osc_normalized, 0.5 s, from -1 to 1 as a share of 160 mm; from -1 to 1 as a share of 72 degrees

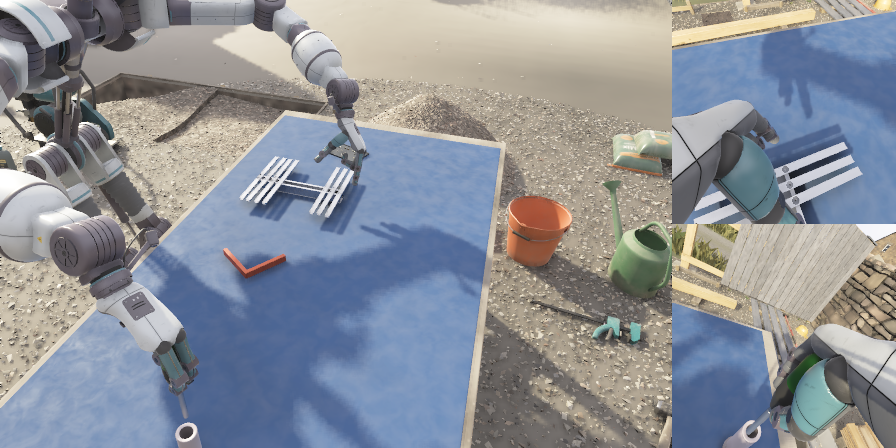R 820 -791 257, 14 -6 -99, 88 -44 16, 22, tips 22 36 153, 34 79 154, 9 79 154. L 801 169 117, -38 -42 -83, -92 8 38, 86, tips 21 14 152, 22 -130 153, 8 -55 93. Base. Camera 1235 -1228 968, -24 77 -59, 95 31 2

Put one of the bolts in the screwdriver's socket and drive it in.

[-0.241, 0.587, 0.123, 0.010, 0.041, 0.091, 0.87, 0.000, 0.000, 0.000, 0.000, 0.000, 0.000, 0.000, 0.000, 0.000, 0.000, 0.000, 0.000, 0.000, 0.000, 0.000, -0.44, 0.000, 0.000, 0.000, 0.000, 0.000, 0.000, 0.000, 0.000, 0.000, 0.000, 0.000, 0.000]
